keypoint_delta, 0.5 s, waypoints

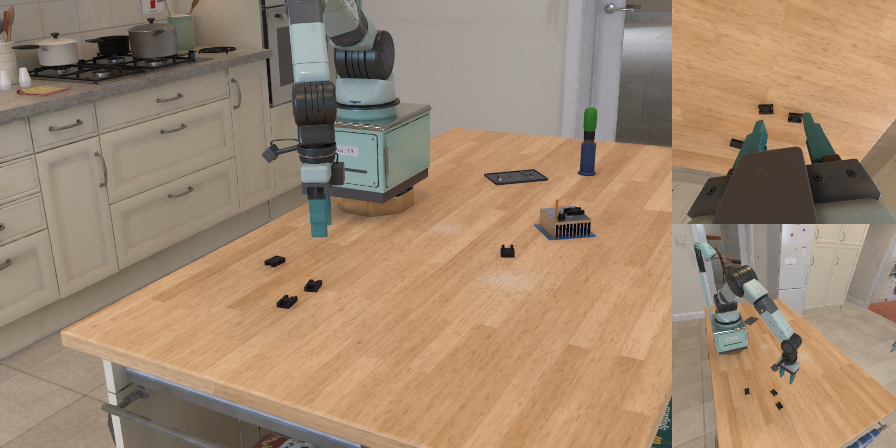R -48 489 1360, 1 100 1, -10 1 -99, 52. Camera 642, -1 34 94, 100 4 0

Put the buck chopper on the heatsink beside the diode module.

R432606490519501493478500504
